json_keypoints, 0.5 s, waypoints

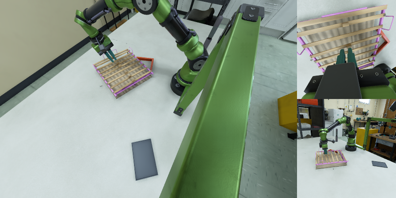R 456 104 104, -18 -19 -97, -36 -90 24, 11. Camera 12 444 528, 23 -41 -88, -87 -49 0
{"arm": {"points": [477.9, 126.4, 219.6, 461.9, 118.0, 100.0, 450.7, 89.8, 107.6]}}

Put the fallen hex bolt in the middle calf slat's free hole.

{"arm": {"points": [496.5, 182.7, 213.6, 485.7, 159.9, 95.2, 460.7, 143.5, 104.8]}}
